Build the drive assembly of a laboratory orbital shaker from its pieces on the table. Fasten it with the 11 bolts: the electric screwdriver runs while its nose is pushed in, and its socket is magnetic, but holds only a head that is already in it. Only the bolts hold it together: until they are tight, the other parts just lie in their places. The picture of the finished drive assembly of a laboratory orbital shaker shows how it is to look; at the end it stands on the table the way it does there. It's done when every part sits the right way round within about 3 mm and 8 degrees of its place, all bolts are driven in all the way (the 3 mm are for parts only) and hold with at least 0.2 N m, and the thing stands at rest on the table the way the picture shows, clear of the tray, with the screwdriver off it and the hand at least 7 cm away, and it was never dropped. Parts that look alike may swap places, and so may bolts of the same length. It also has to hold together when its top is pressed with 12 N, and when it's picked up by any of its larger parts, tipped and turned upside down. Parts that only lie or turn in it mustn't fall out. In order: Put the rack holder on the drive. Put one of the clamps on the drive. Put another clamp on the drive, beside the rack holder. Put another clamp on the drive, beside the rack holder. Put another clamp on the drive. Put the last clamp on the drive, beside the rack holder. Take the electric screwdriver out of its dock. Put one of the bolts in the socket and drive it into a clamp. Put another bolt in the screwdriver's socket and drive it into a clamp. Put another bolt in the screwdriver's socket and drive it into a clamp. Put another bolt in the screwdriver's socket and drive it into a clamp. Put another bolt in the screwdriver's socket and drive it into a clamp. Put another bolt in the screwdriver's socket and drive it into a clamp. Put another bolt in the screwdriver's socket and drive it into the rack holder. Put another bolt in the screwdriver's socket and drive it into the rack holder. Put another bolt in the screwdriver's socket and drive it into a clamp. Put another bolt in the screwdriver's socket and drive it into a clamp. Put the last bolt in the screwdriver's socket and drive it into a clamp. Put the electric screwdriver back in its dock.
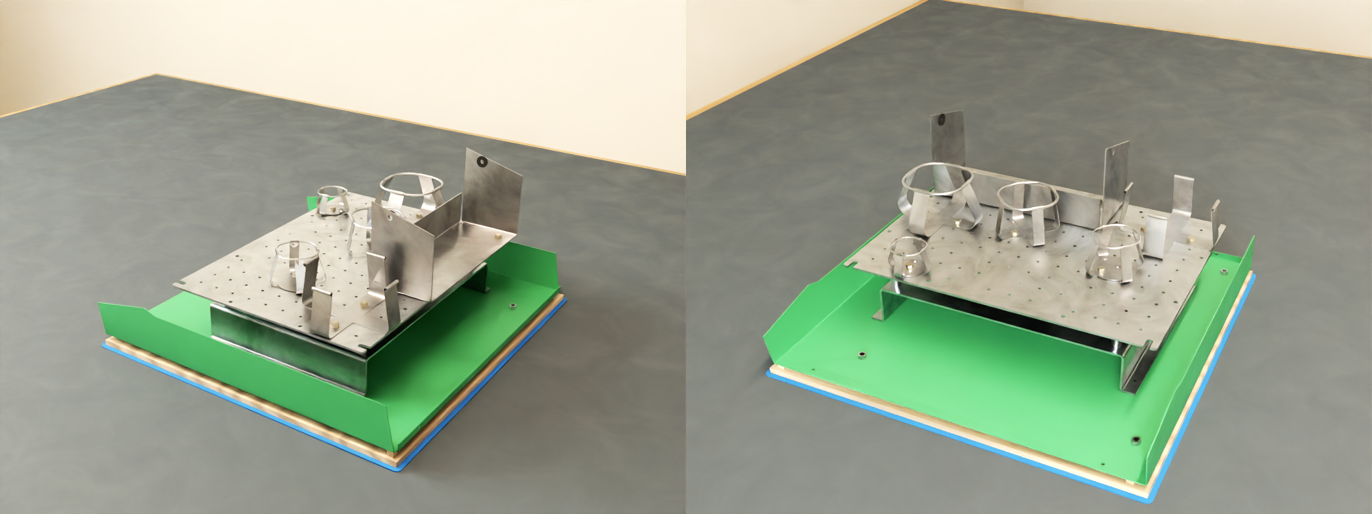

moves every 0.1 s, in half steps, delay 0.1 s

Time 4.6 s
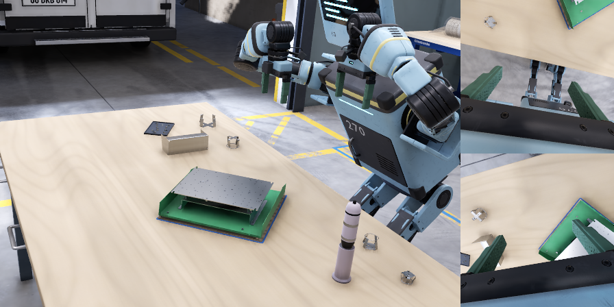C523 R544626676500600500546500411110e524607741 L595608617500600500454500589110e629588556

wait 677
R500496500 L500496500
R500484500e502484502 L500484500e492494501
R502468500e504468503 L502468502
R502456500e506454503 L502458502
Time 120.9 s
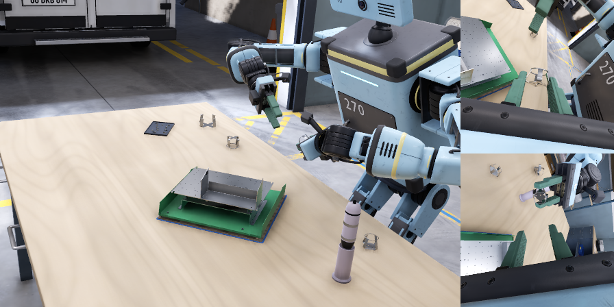C523 R543623603536544417503411454038e515604724 L556630589476536590588469536035e639612511

R512510468 L458498506498504531500
R510506481 L474498503498502518500
R505502491 L488498502499502508500
hold
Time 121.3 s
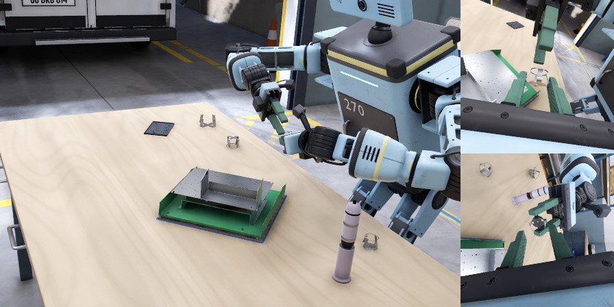C523 R546624597536542417504410456038e514605719 L548629590473532591594488533035e634614512

hold
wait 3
R500502498
R501504492
R506508483500502500500
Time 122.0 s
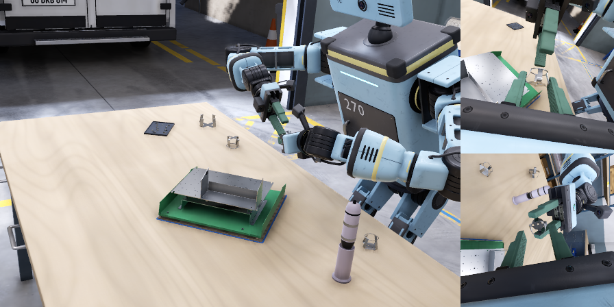C523 R545625596536542417504410456038e514606718 L548629590473532591594488532035e634614512

R509510477e495492476
R509508477498502500500
R506506481
R501504490
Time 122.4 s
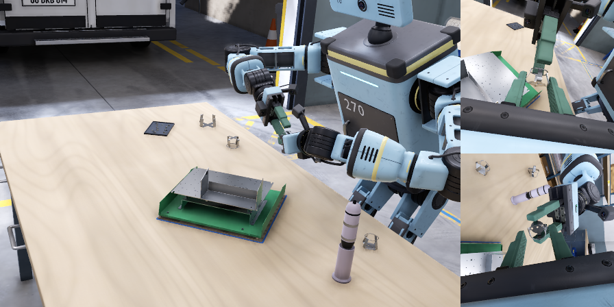C523 R547626591535542416504410457038e513605713 L548629590473532591594488532035e634614512

hold
hold
R500500500500500500485
hold
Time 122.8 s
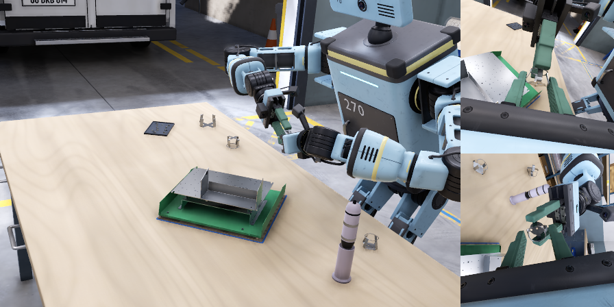C523 R547627591535542416504410457038e513605713 L548629590473532591594488532035e634614512

hold
R500498500500500500492
hold
hold
R500500500500500500504
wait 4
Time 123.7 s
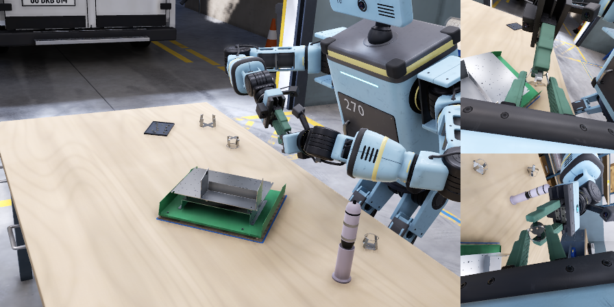C523 R547627591535542416504410457027e513605713 L548629590473532591594488532035e634615512

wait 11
L500500500500500500515
hold
hold
hold
hold
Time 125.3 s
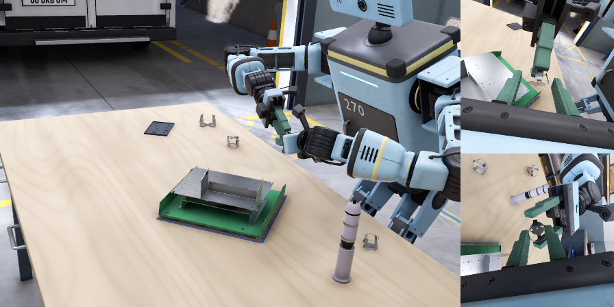C523 R547627591535542416504410457027e513605713 L548629590473532591594488532050e634615512

L501498494
L502494486
L510490470500498498500
L518486455497498494500
R498506502504502499500 L531490445488494485500
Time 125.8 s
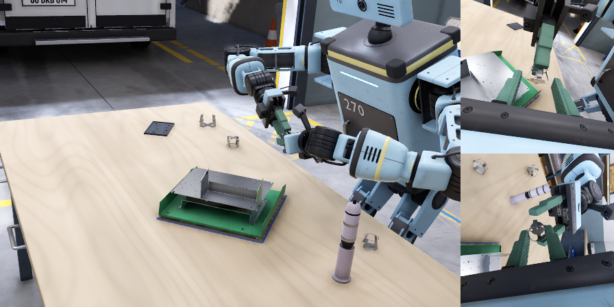C523 R547627591535542416504410457027e513605713 L549628585473532591593487533050e638613511

R495514507512504500500 L537498445480490474500e542452484
R490528517524506501500 L549506443471484462500
R484542530536510499500 L559512440461478451500
R479550537548514500500 L564516433457470447500
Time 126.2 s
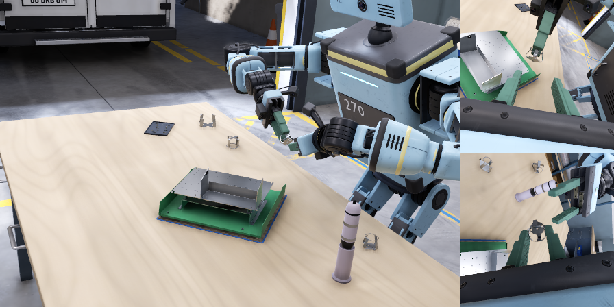C523 R545631593532552421502416446027e513601713 L558628573474553580585473545050e648602508

R473556542557516503500 L565516429455466447500
R473560542559520504500e498452470 L567512425453462450500
R476560544557522505500 L566508423450460454500
R474558548555522507500 L568506422448456458500
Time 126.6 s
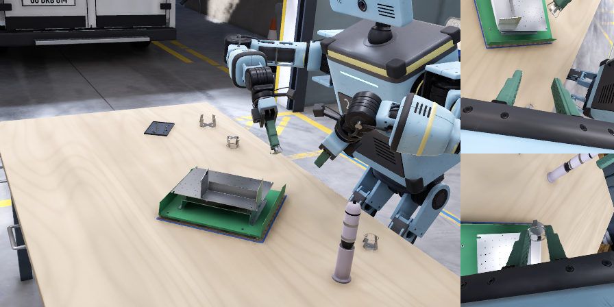C523 R540643602522580445493445417027e513592707 L572630557482584551557467575050e656593508

R472558550556524509500 L571506424449454462500
R472556548554526513500e503468445 L564500431452456470500
R476556544552524515500 L555500440459464477500e514484502
R479556537544520512500 L541500456470474484500
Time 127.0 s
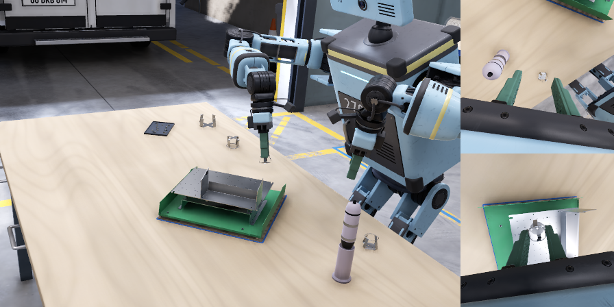C523 R534656613508597479479481404027e513587697 L587631542494599513522488597050e661589508

R484552528532516510500 L525498473481484490500
R491554521519510506500 L512502486489492493500
R493546511508504503500
R499536504504502501500
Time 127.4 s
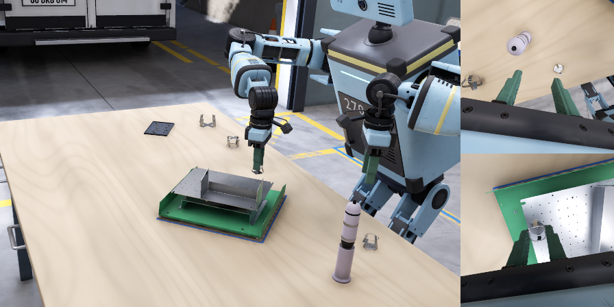C523 R531667619501600499470499405027e514589690 L591631536500600500510500599050e662589508

R502524500
R502514498
hold
hold
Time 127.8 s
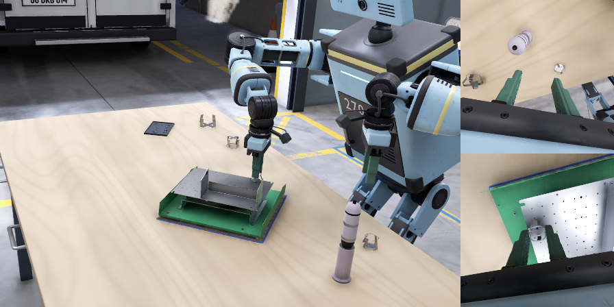C523 R531672619500600500469500405027e514591689 L591631536500600500511500599050e662589508

hold
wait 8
R500502500498500500500
R502502500
R502504502
